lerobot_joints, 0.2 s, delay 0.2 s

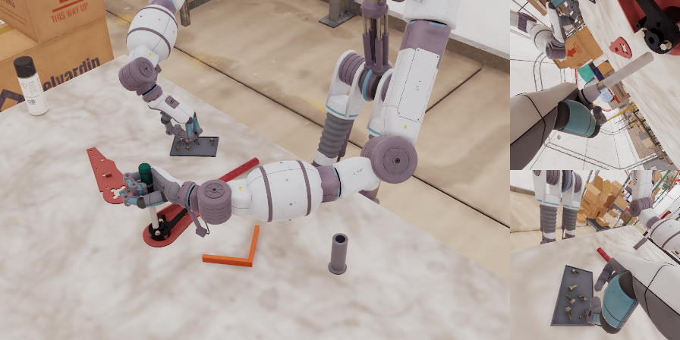R joints 44 62 -56 101 -79 71 93, 481 -311 815, -1 -1 -100, -34 94 0, 5, tips 24 40 133, 26 76 136, 9 54 92. L joints 49 17 -44 71 -50 33 -2, 847 -104 970, 88 -48 3, 48 88 -5, 0, tips 47 -77 128, 30 -52 80, 8 -50 81. Torso joints 547. Base. Camera 1337 900 1970, -52 -54 -66, -70 71 -3
{"right_j1.pos": 44.2, "right_j2.pos": 62.3, "right_j3.pos": -55.8, "right_j4.pos": 100.7, "right_j5.pos": -79.3, "right_j6.pos": 70.8, "right_j7.pos": 92.9, "right_grip.pos": 4, "right_thumb_x.pos": 24.3, "right_thumb_y.pos": 40.0, "right_thumb_z.pos": 133.4, "right_index_x.pos": 26.3, "right_index_y.pos": 76.3, "right_index_z.pos": 135.8, "right_middle_x.pos": 8.9, "right_middle_y.pos": 54.1, "right_middle_z.pos": 92.4, "left_j1.pos": 49.1, "left_j2.pos": 16.7, "left_j3.pos": -44.2, "left_j4.pos": 71.1, "left_j5.pos": -49.5, "left_j6.pos": 32.7, "left_j7.pos": -2.3, "left_grip.pos": 0, "left_thumb_x.pos": 47.4, "left_thumb_y.pos": -77.2, "left_thumb_z.pos": 127.9, "left_index_x.pos": 29.7, "left_index_y.pos": -51.6, "left_index_z.pos": 79.8, "left_middle_x.pos": 7.9, "left_middle_y.pos": -49.8, "left_middle_z.pos": 80.5, "t1.pos": 546.5, "forward.pos": 0.0, "left.pos": 0.0, "turn_left.pos": 0.0}

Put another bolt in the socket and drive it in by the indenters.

{"right_j1.pos": 42.9, "right_j2.pos": 62.4, "right_j3.pos": -55.7, "right_j4.pos": 100.2, "right_j5.pos": -79.5, "right_j6.pos": 68.2, "right_j7.pos": 93.4, "right_grip.pos": 4, "right_thumb_x.pos": 24.3, "right_thumb_y.pos": 40.1, "right_thumb_z.pos": 133.4, "right_index_x.pos": 26.2, "right_index_y.pos": 76.4, "right_index_z.pos": 135.8, "right_middle_x.pos": 8.9, "right_middle_y.pos": 54.3, "right_middle_z.pos": 92.4, "left_j1.pos": 49.2, "left_j2.pos": 16.9, "left_j3.pos": -44.6, "left_j4.pos": 71.4, "left_j5.pos": -49.6, "left_j6.pos": 32.4, "left_j7.pos": -1.6, "left_grip.pos": 0, "left_thumb_x.pos": 46.1, "left_thumb_y.pos": -79.5, "left_thumb_z.pos": 125.7, "left_index_x.pos": 31.7, "left_index_y.pos": -58.6, "left_index_z.pos": 73.8, "left_middle_x.pos": 8.1, "left_middle_y.pos": -50.0, "left_middle_z.pos": 80.0, "t1.pos": 546.6, "forward.pos": 0.0, "left.pos": -0.1, "turn_left.pos": 0.0}
